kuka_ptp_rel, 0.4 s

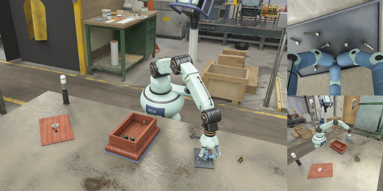R joints -42 52 64 -6 53 -105, 447 452 7, 0 6 -100, -86 50 3, 7, tips 0 -11 133, 10 6 133, -10 6 133. Torso joints 180. Base. Camera 1561 542 907, -82 -34 -45, -39 92 2

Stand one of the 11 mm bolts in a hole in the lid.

PTP_REL {A1 0.08, A2 1.01, A3 -0.40, A4 -0.03, A5 -0.57, A6 -0.01}
GRIP(7.3)
